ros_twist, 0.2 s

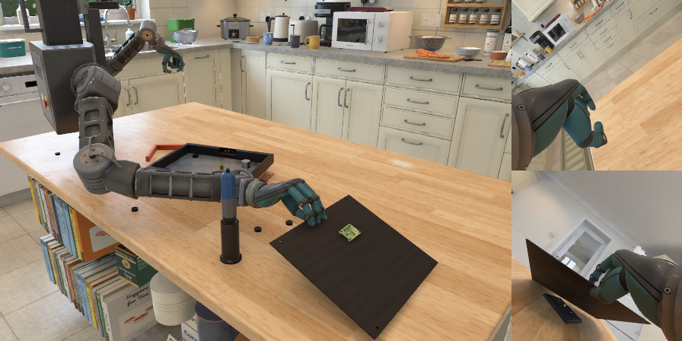R 280 -975 94, 20 -85 -49, 19 -46 87, 0, tips 16 41 123, 28 52 124, 4 53 124, -13 53 123. L 510 331 194, 0 0 -100, -99 -17 0, 16, tips 17 -25 107, 17 -68 107, 6 -43 74, -10 -41 66. Base. Camera -241 -1556 521, 50 78 -38, 84 -54 -1

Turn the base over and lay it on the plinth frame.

right_twist: {linear: {x: 0.009, y: -0.035, z: 0.062}, angular: {x: -0.22, y: -0.07, z: -0.01}}
right_gripper: {position: 0.000}
right_thumb: {thumb_x: 0.006, thumb_y: 0.005, thumb_z: -0.003}
right_index: {index_x: 0.000, index_y: 0.000, index_z: 0.000}
right_middle: {middle_x: 0.000, middle_y: 0.000, middle_z: 0.000}
right_ring: {ring_x: 0.000, ring_y: 0.000, ring_z: 0.000}
left_twist: {linear: {x: 0.000, y: 0.000, z: 0.000}, angular: {x: 0.00, y: 0.00, z: 0.00}}
left_gripper: {position: 0.016}
left_thumb: {thumb_x: 0.000, thumb_y: 0.000, thumb_z: 0.000}
left_index: {index_x: 0.000, index_y: 0.000, index_z: 0.000}
left_middle: {middle_x: 0.000, middle_y: 0.000, middle_z: 0.000}
left_ring: {ring_x: 0.000, ring_y: 0.000, ring_z: 0.000}
cmd_vel: {linear: {x: 0.000, y: 0.000}, angular: {z: 0.00}}
